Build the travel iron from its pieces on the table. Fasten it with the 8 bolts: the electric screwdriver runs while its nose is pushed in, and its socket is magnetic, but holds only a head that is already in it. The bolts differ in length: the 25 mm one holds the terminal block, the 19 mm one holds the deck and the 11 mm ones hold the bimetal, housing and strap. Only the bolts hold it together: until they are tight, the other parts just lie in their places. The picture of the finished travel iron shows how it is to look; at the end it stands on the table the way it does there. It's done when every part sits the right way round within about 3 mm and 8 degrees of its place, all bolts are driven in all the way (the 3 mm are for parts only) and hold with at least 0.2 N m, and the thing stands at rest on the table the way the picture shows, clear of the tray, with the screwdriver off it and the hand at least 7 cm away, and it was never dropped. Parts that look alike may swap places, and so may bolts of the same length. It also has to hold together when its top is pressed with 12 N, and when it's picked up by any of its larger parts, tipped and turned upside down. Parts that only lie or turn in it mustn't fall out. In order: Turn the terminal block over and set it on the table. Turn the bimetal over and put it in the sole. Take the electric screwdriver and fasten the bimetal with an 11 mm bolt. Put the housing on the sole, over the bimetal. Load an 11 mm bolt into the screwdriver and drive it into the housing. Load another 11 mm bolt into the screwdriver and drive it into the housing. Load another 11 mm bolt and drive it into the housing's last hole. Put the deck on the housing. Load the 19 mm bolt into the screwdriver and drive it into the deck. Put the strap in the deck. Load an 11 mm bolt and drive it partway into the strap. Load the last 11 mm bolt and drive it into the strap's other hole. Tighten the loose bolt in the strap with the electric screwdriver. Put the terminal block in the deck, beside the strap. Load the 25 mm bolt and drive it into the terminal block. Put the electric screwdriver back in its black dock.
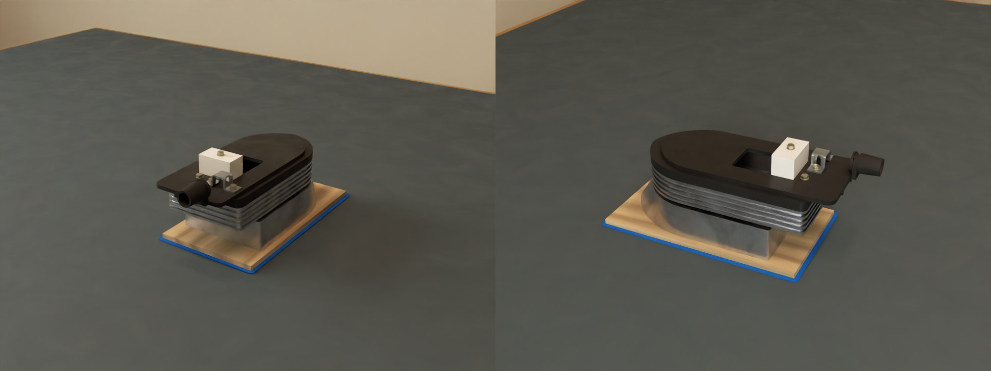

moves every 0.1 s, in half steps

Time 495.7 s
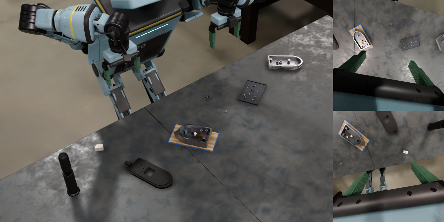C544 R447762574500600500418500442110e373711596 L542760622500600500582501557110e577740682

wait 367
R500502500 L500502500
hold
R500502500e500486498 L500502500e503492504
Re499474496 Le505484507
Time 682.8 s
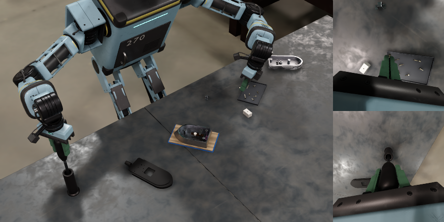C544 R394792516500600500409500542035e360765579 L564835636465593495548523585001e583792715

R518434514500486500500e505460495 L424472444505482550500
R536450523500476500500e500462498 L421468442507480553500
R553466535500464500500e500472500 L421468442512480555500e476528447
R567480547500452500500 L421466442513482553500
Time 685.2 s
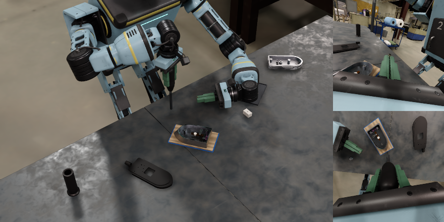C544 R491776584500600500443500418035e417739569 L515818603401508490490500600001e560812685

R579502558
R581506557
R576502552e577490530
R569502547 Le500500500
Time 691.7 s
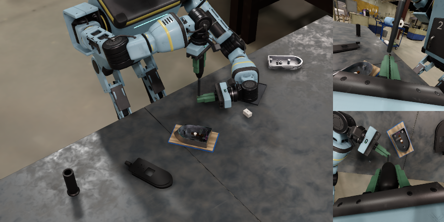C544 R517777602500600500443500418035e445737579 L515818603401508490490500600001e560812685

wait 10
R498498502
R496500503
R494504503
R493506505
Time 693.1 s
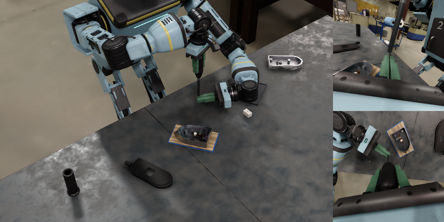C544 R516778603500600500443500418035e444737579 L515818603401508490490500600001e560812685

R493508505 L500498500
R496508503
R498510502
R500510502
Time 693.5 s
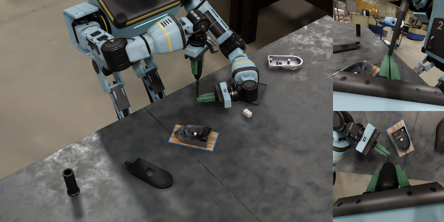C544 R515780603500600500443500418035e443738578 L515818603401508491491500600001e560812685

R500510500
R500512500
R500512500
hold
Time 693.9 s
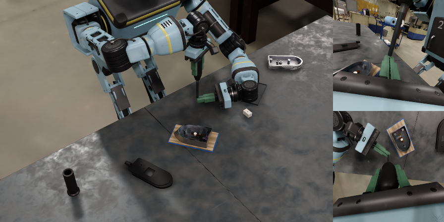C544 R515781603500600500443500418035e443739578 L515818603401509490490500600001e560812685

L500494500
R500502500
R500500500
R500498500
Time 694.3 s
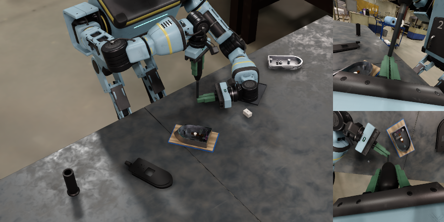C544 R515781603500600500443500418035e443739578 L515818603401509491491500600001e560812685

R498496500
hold
hold
hold
hold
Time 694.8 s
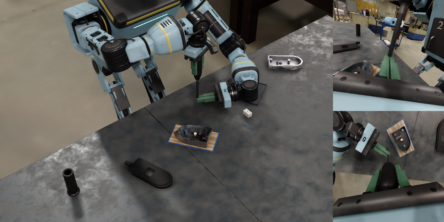C544 R515781603501600500443500418035e443739578 L515817603401508491491500600001e560812685

Re524582497
Le498496500
Re506526501
R500492500
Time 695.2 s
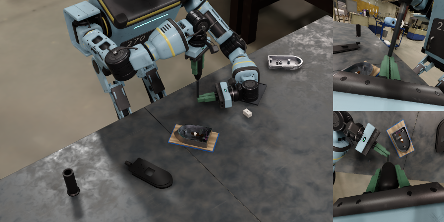C544 R515779603501600500443500418035e446748578 L515816603401508490491501600001e560811685

hold
hold
hold
hold
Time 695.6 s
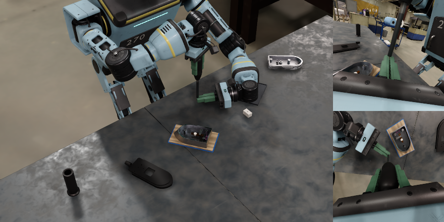C544 R515781603500600500443500418035e446749578 L515818603401508491491500600001e559811685

hold
hold
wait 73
L500500500500500500514
L500500500500500500510
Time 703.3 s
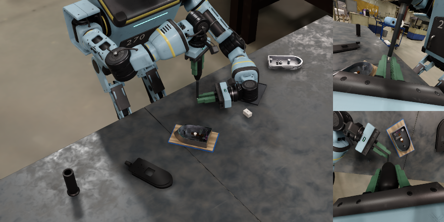C544 R515781603500600500443500418035e446749578 L515817603401508490490500600015e559811685

hold
hold
hold
R500496500e498492498 L506500501
R500494500e496484499 L515500504e506502503
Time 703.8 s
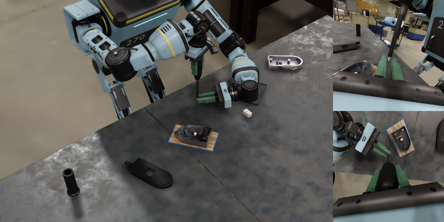C544 R515781603500600500443500418035e446749578 L515818603401508490490501600011e560812685

R501490492e494480499 L530498510498500498500
R502488484e490476499 L545496516493498493500e518484516
R502506467e488484498 L555508531490498487500
R507508451500500500500e485480496 L568502541483496480500e537478549
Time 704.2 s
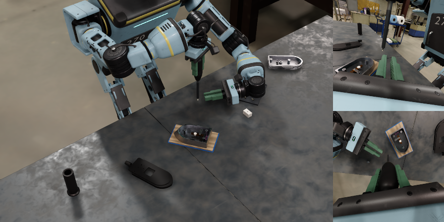C544 R516779600500600500443500418035e444744578 L524817607401513489489506599011e564808689

R508536440 L570522557482494472500
R510544438 L574520565479494469540
R508538444 L579506564479494463540
R504550457 L576518566483494462540
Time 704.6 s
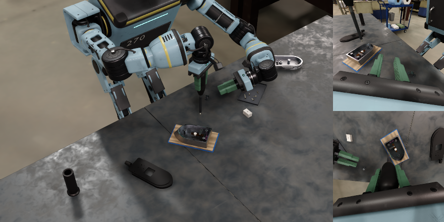C544 R518789587500600500443500418035e443748576 L541821621408534481488523597036e574806707

R502548473e497520496 L578516566485496462540
R502542488 L580516568489496461540
R501536496 L582514567493496461535
R500530500 L580516570495496460500
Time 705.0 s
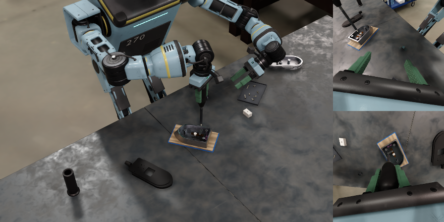C544 R518799583500600500443500418035e442753575 L558824636423558473494535593093e580798725

R500518500 L580512570496498460500
R500510500 L580512570501498462500
R500504500 L580512570503498461500
L580514570505498463500
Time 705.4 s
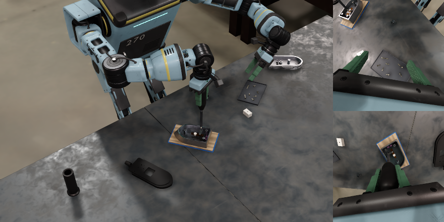C544 R518802582500600500443500418035e442755575 L576827651444578471503536593100e582788740

L582512569509498464500
L583510571511498466500
L581510572512500468500
L581510574514498468500
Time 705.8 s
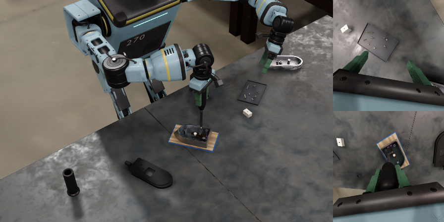C544 R518802582500600500443500418035e442755575 L595830667467592477510528596100e582778751

L579510574516498472500
L579510574517498473500
L579510574517496475500
L577508572517494477500
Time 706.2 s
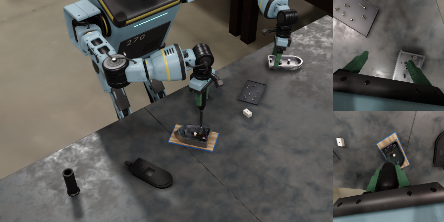C544 R518802582500600500443500418035e442755575 L612832684487598488512513598100e581770757

L572512567516494482500
L563516558514494484500
L546520544511494488500
L530524526505496493500
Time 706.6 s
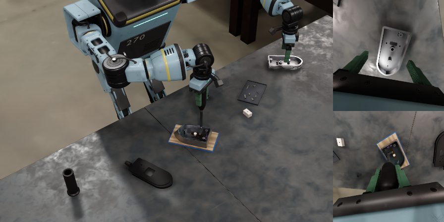C544 R518802582500600500443500418035e442754575 L626835697499600498509502600100e581768759

L514522512
L503516504
hold
hold
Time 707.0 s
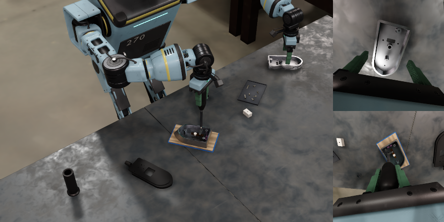C544 R518802582500600500443500418035e442754575 L627839698500600499508501600100e581769759

hold
hold
hold
L500500500
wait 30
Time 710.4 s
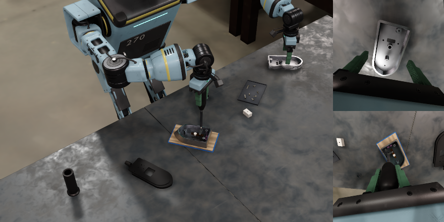C544 R518802582500600500443500418035e442754575 L627839698500600499508501600100e581769759

hold
hold
hold
hold
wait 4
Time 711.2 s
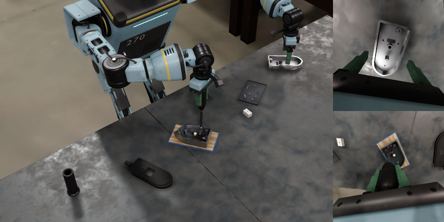C544 R518802582500600500443500418035e442754575 L627839698500600499508501600100e581769759

hold
hold
hold
hold
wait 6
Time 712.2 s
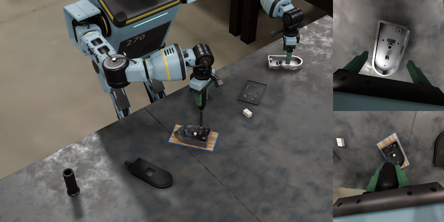C544 R518802582500600500443500418035e442754575 L627839698500600499508501600100e581769759

hold
hold
hold
hold
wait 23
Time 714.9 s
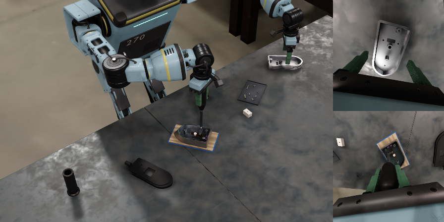C544 R518802582500600500443500418035e442754575 L627839698500600499508501600100e581769759

hold
hold
hold
hold
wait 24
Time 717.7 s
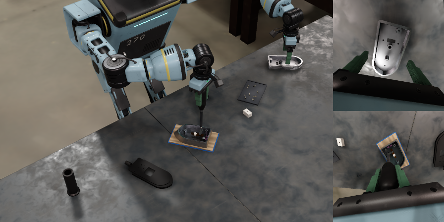C544 R518802582500600500443500418035e442754575 L627839698500600499508501600100e581769759

hold
hold
hold
hold
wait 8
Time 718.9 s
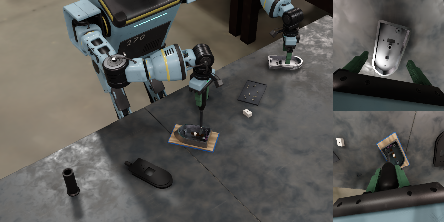C544 R518802582500600500443500418035e442754575 L627839698500600499508501600100e581769759

hold
hold
hold
hold
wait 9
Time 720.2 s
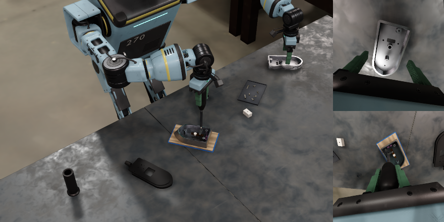C544 R518802582500600500443500418035e442754575 L627839698500600499508501600100e581769759

hold
hold
hold
hold
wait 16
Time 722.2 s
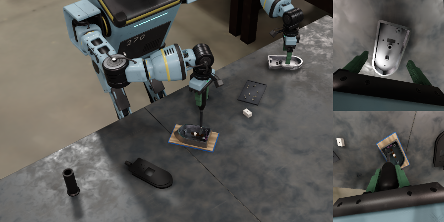C544 R518802582500600500443500418035e442754575 L627839698500600499508501600100e581769759

hold
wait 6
L500502500
R500500500 L500506500
R500502500 L500510500
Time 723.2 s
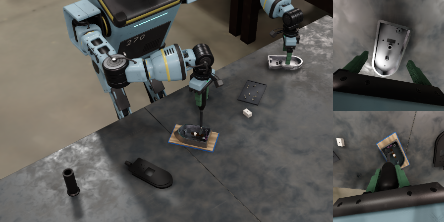C544 R518802582500600500443500418035e442755575 L627840698500600499508501600100e581770758

R500502500 L500512500
R500502502 L500512500
R500502502 L500512500
R500502500 L500510500
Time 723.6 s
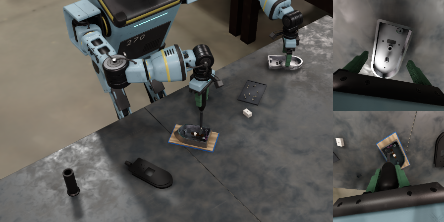C544 R518803583500600500443500418035e442755575 L627843698500600499508501600100e581771758

R502502500 L500510498
L500512500
R500502500 L500512500
L500510500
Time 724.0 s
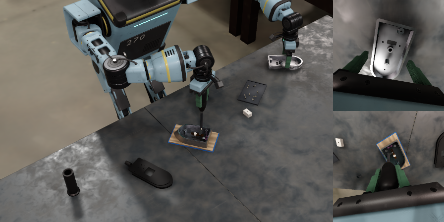C544 R518804582500600500443500418035e442756575 L627845698500600499508501600100e581772757

R500502500 L500510500
R500502500 L500510500
R500502500 L500512500
R500504500 L500512500
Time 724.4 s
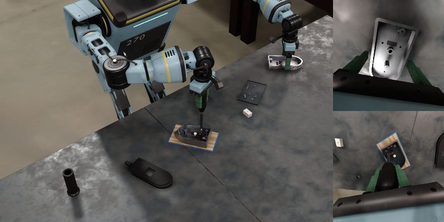C544 R519805582500600500443500418035e442756575 L627848698500600499508501600100e581773757

R500506500 L500510500
R500508500 L500508500
R500508500 L500504500500500500460
R498510500 L500502500500500500460
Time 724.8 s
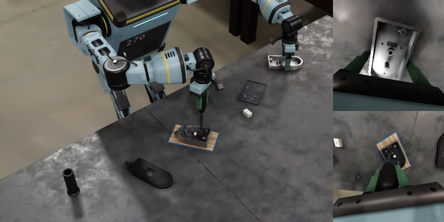C544 R519806582500600500443500418035e442757575 L627849698500600499508501600090e581774757

R500512500 L500500500500500500460
R500512500 L500500500502500500460
R500512500 L500500500502500500490
L500500500500500500490
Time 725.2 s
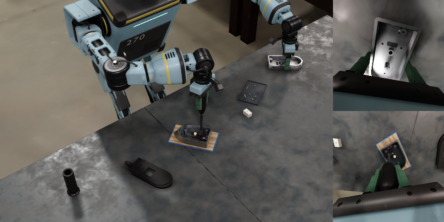C544 R518807582500600500443500418035e442757575 L627849698500600499508501600082e581775756

L500500500500500500490
R500510500
hold
hold
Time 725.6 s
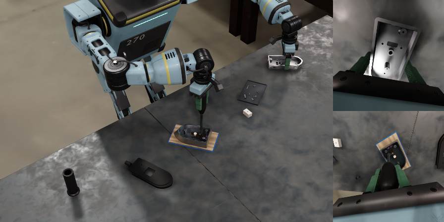C544 R519807582500600500443500418035e442758575 L627849698500600499508501600082e581775756

hold
L502498500
R500510500 L502496500
L500492500
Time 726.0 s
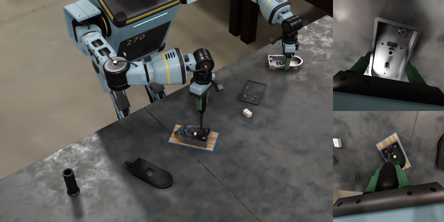C544 R519807582500600500443500418035e442758575 L628849698500600499508501600082e581775756

L500488498
L500486498
R500510500 L502486500
L502486500
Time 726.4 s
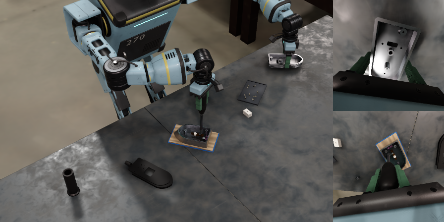C544 R519807582500600500443500418035e442758575 L628846698500600499508501600082e581773757

L500488498
R500510500 L500488498
L500488500
L500488500
